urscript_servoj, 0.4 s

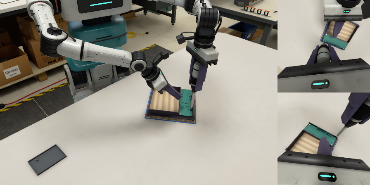R joints 81 5 -103 73 -87 33 -11, 515 180 87, 16 64 -75, 97 -24 -1, 0. L joints 85 26 -75 63 81 -99 -61, 589 201 188, -1 -2 -100, -99 11 0, 37. Torso joints 357. Base. Camera 1157 -319 718, -71 35 -61, 45 89 -1
servoj([1.4102, 0.0885, -1.8038, 1.2723, -1.5117, 0.5798, -0.1974]) # right
rq_move(255) # right
servoj([1.4851, 0.4542, -1.3103, 1.0979, 1.4107, -1.7316, -1.0575]) # left
rq_move(182) # left
set_torso([0.357])
set_base([0.000, 0.000, 0.0000])

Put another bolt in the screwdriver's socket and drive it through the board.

servoj([1.3614, 0.0082, -1.8178, 1.1612, -1.5000, 0.6064, -0.2436]) # right
servoj([1.4417, 0.4677, -1.3194, 1.1096, 1.3868, -1.6903, -1.0995]) # left
rq_move(214) # left
